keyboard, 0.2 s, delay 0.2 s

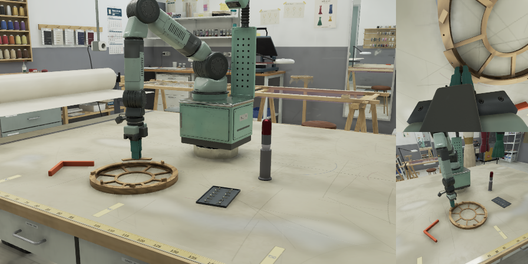R -241 420 1486, 0 100 0, -41 0 -91, 7. Camera 465, 0 22 98, 100 0 0

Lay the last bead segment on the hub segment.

> f2 s1 x7
